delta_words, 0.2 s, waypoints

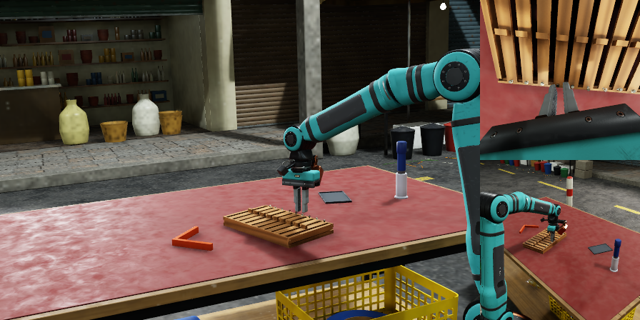R 171 476 1657, -2 100 -4, -83 1 56, 13. Base. Camera 532, -1 19 98, 100 5 0

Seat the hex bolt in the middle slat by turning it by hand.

R left 3 up 1 away 4 tipnear 2 ccw 32 B500500500
